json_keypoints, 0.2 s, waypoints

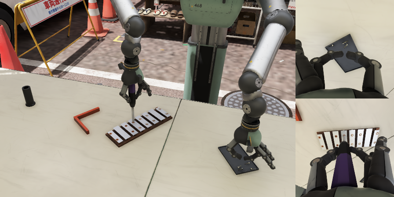R 573 -248 155, -4 -1 -100, -83 55 3, 21, tips 0 -22 144, 23 87 142, 0 18 145, -23 78 145. L 700 224 49, 6 3 -100, -3 -100 -3, 5, tips 0 12 129, 23 -102 129, 0 -11 131, -23 -102 129. Base. Camera 1503 81 808, -80 -23 -56, -28 96 1
{"right": {"points": [577.9, -247.0, 274.4, 590.1, -259.9, 154.0, 555.7, -237.1, 155.1], "thumb": [0.0, -21.5, 144.1], "index": [23.0, 86.7, 141.5], "middle": [0.0, 17.5, 144.8], "ring": [-23.0, 77.6, 145.2]}, "left": {"points": [692.7, 220.7, 168.6, 699.4, 211.4, 48.5, 700.1, 236.6, 49.2], "thumb": [0.0, 12.3, 128.9], "index": [23.0, -102.3, 129.0], "middle": [0.0, -10.6, 130.8], "ring": [-23.0, -102.3, 129.0]}, "base": [0.0, 0.0, 0.000]}

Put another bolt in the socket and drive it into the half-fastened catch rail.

{"right": {"points": [576.2, -247.9, 269.6, 582.2, -256.9, 149.3, 559.9, -242.2, 150.1], "thumb": [0.0, 2.0, 133.9], "index": [23.0, 88.7, 139.9], "middle": [0.0, -17.2, 124.9]}, "left": {"points": [692.8, 220.6, 168.3, 699.4, 211.4, 48.2, 700.1, 236.5, 48.9], "thumb": [0.0, 12.6, 128.9], "index": [23.0, -102.2, 129.2], "middle": [0.0, -9.9, 130.7], "ring": [-23.0, -102.0, 129.3]}, "base": [-0.1, -0.1, 0.000]}
